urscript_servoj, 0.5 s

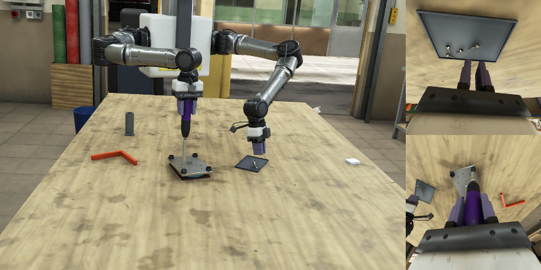R joints 90 30 -88 78 -90 92 -130, 620 -169 259, 0 1 -100, -4 -100 -1, 32. L joints 91 27 -126 92 -104 58 -72, 554 180 58, 16 12 -98, -59 80 1, 13. Torso joints 327. Base. Camera 1943 -690 633, -87 39 -31, 39 92 6
servoj([1.5661, 0.5156, -1.5412, 1.3593, -1.5769, 1.5976, -2.2619]) # right
rq_move(169) # right
servoj([1.5966, 0.4772, -2.1982, 1.6096, -1.8065, 1.0070, -1.2517]) # left
rq_move(219) # left
set_torso([0.327])
set_base([0.000, 0.000, 0.0000])

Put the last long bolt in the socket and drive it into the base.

servoj([1.5570, 0.5155, -1.5510, 1.3580, -1.5830, 1.5804, -2.2630]) # right
rq_move(255) # right
servoj([1.5587, 0.5249, -2.1894, 1.6830, -2.0791, 0.8736, -1.6684]) # left
set_torso([0.338])
set_base([0.000, 0.000, -0.0003])
